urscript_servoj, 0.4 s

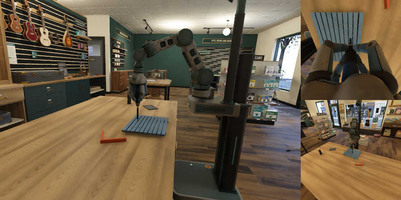R joints -70 53 25 95 0 60 63, 507 276 194, 0 0 -100, 69 -73 1, 24, tips 0 -23 155, 21 0 155, 0 21 155, -23 0 156. Torso joints 593. Base. Camera 289 1224 398, 14 -97 -21, -99 -15 4
servoj([-1.2276, 0.9269, 0.4340, 1.6609, 0.0071, 1.0452, 1.1048])
rq_move(217)
set_thumb([0.000, -0.023, 0.155])
set_index([0.021, 0.000, 0.155])
set_middle([0.000, 0.021, 0.155])
set_ring([-0.023, 0.000, 0.156])
set_torso([0.593])
set_base([0.000, 0.000, 0.0000])

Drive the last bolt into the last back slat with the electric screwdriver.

servoj([-1.1313, 0.7344, 0.6171, 1.3658, 0.0029, 1.1490, 1.2035])
rq_move(240)
set_thumb([0.001, -0.010, 0.149])
set_index([-0.007, 0.002, 0.138])
set_middle([0.004, -0.004, 0.141])
set_ring([0.004, 0.002, 0.141])
set_base([0.000, 0.000, -0.0003])
